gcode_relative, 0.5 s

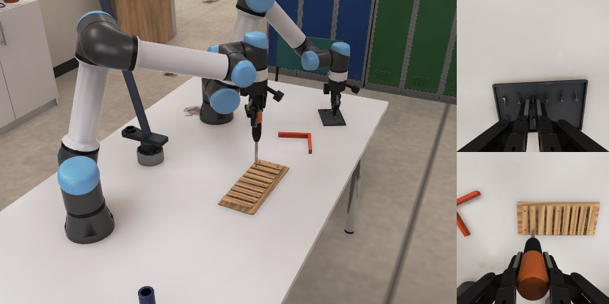R 392 105 216, 2 1 -100, -2 -100 -1, 33. L 523 643 32, 0 0 -100, 42 -91 0, 8. Camera 1014 -1300 1013, -40 76 -52, 89 45 -2

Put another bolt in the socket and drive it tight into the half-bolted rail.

T1 G91 G1 X0.0 Y0.0 Z0.0 A0.0 B0.0 C0.0 S14.7
T2 G91 G1 X3.2 Y-0.5 Z-1.8 A0.0 B0.0 C0.0 S9.0
